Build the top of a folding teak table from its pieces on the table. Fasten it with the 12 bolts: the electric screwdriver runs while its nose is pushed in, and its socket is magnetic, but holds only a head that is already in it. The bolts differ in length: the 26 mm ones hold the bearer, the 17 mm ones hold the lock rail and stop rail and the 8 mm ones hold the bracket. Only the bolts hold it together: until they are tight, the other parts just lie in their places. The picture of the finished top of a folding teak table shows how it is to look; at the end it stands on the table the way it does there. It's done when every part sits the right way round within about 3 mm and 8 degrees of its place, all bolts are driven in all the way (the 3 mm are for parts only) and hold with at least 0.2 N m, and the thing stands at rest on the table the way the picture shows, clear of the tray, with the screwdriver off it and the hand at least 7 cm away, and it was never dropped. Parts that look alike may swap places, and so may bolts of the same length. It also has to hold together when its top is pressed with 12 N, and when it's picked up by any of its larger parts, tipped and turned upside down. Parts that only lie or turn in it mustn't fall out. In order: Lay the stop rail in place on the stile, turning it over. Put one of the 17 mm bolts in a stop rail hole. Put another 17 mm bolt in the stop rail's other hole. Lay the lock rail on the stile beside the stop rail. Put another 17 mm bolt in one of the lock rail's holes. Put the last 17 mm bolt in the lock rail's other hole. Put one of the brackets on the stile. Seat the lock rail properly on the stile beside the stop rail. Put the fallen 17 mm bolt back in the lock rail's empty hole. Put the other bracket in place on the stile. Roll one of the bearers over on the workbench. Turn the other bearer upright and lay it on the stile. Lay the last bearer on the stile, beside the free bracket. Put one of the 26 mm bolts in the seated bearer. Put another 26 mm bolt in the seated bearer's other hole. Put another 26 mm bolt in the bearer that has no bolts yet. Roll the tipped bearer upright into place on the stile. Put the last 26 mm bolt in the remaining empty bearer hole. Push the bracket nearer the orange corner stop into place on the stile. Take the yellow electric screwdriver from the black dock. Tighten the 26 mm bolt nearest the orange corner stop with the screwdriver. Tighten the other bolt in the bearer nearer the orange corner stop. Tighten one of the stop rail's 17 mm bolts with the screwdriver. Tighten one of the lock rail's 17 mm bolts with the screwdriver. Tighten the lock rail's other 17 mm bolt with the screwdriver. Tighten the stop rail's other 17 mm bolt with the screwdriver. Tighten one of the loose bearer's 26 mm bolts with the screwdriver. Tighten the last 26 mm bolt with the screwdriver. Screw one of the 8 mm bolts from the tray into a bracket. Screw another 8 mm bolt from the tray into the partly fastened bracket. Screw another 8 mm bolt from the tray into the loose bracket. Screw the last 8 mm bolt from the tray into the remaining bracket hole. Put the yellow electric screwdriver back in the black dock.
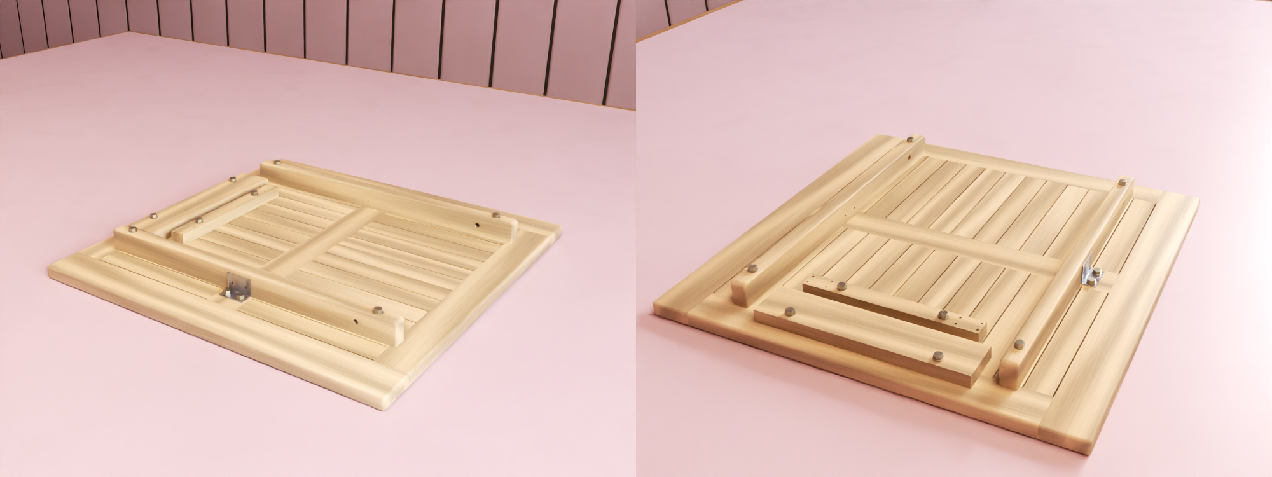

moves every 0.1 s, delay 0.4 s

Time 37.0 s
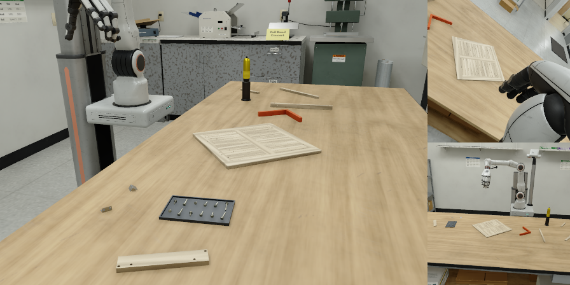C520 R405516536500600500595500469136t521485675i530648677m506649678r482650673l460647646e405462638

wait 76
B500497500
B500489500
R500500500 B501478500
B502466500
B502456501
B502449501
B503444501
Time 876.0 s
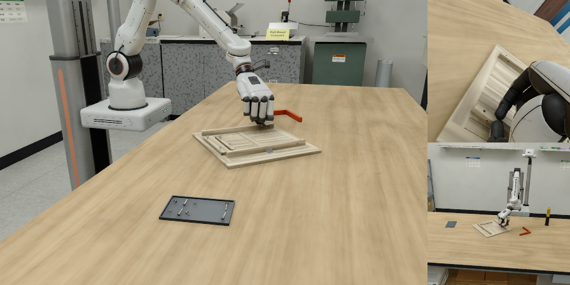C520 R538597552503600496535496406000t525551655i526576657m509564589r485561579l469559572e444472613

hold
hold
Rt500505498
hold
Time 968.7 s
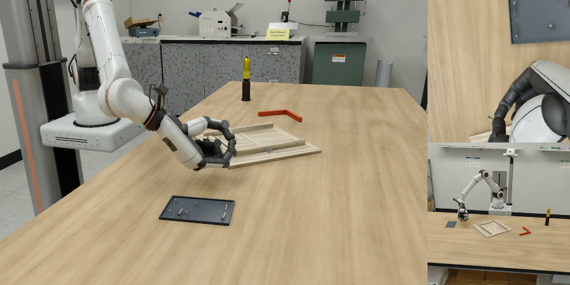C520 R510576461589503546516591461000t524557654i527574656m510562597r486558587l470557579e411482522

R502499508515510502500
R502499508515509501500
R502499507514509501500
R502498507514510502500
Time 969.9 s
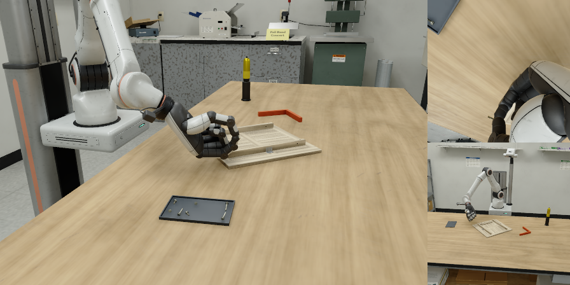C520 R513575467600494497506597524000t524557654i527574656m510562597r486558587l470557579e410475532

R500500509515510501500
R501500508514510502500
R501500509514509502500
R500500509515509501500
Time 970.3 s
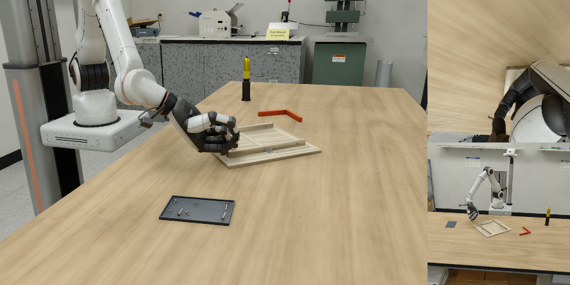C520 R514576470598499481509589545000t524557654i527574656m510562597r486558587l470557579e410473535

R500500509515509501500
R500500509515509501500
R500500509515509501500
R500501510515509501500
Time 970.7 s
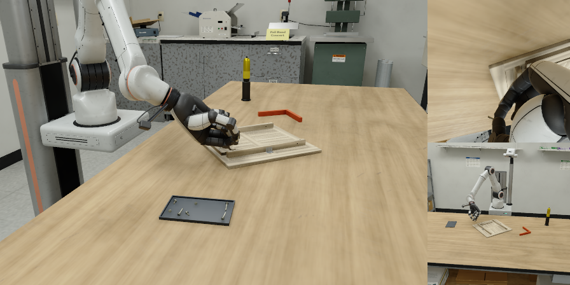C520 R514577473594508467516577562000t524557654i527574656m510562597r486558587l470557579e410471539

R500500510515509501500
R500500510515509502500
R500500510515510502500
R500501510515510501500
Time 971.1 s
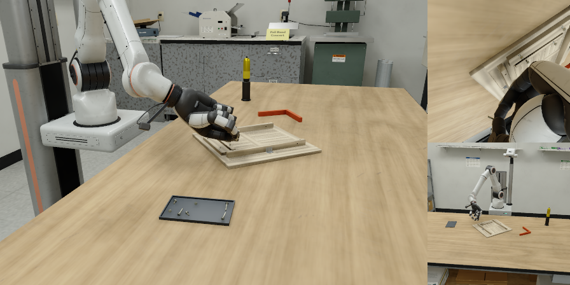C520 R514578476588518456525561575000t524557654i527574656m510562597r486558587l470557579e409470542

R500500511515509501500
R500500510515509501500
R499500510515509501500
R499500510515509501500
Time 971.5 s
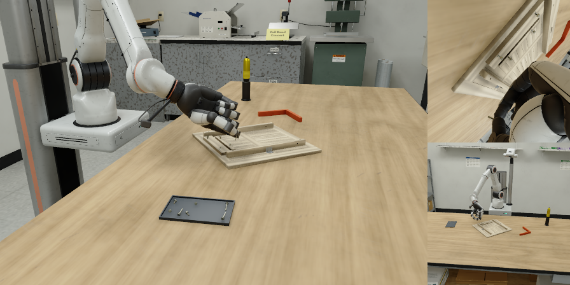C520 R514579480580532449536543583000t524557654i527574656m510562597r486558587l470557579e408469546

R500499510515510501500
R500499510514509501500
R499500509513508501500
R499500507510506501500
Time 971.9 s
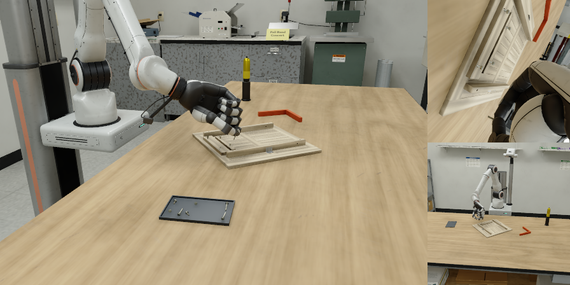C520 R513580484572545447548524585000t524557654i527574656m510562597r486558587l470557579e408468548

R500500505507504501500
R500499503504502500500
hold
hold
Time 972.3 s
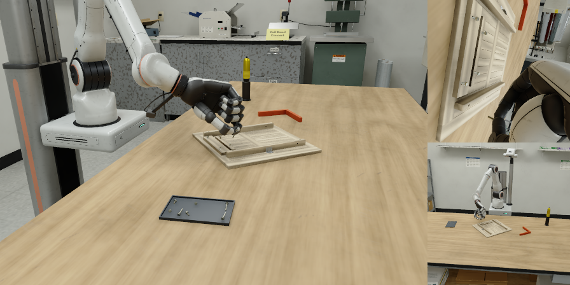C520 R513581488563557448559508581000t524557654i527574656m510562597r486558587l470557579e407467550

R499500500500500500500
hold
hold
hold
hold
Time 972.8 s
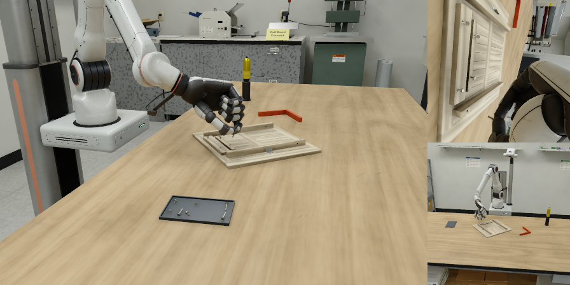C520 R513581489562560449561504579000t524557654i527574656m510562597r486558587l470557579e407467551

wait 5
R499505501r500500501
R498513501
R497519500m499500501
R497518500l500500501
R498512501
Rm500500501
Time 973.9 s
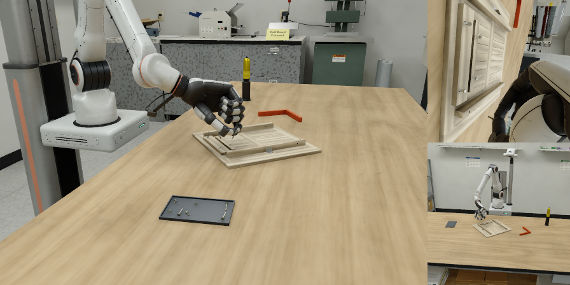C520 R513583489562560450561504579000t524557654i527574656m510562597r486558587l470557579e407467550

hold
R499499500
Rr500500501
hold
